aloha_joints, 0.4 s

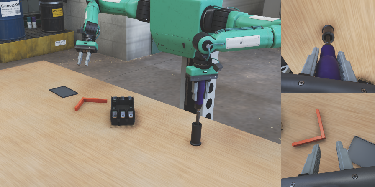R joints 104 88 -121 135 -120 40 -152, 480 -322 938, 57 33 -75, 50 -86 0, 30. L joints 102 75 -104 113 92 -87 98, 499 419 968, 0 0 -100, 87 -50 0, 35. Torso joints 617. Camera 1588 1117 1479, -68 -63 -37, -68 73 1
[1.784, 1.302, -1.817, 1.976, 1.602, -1.512, 1.716, 0.31, 1.818, 1.532, -2.103, 2.358, -2.096, 0.696, -2.645, 0.27, 0.617]

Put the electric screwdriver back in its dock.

[1.736, 1.292, -1.889, 1.966, 1.547, -1.404, 1.720, 0.00, 1.823, 1.532, -2.108, 2.358, -2.095, 0.696, -2.646, 0.27, 0.617]
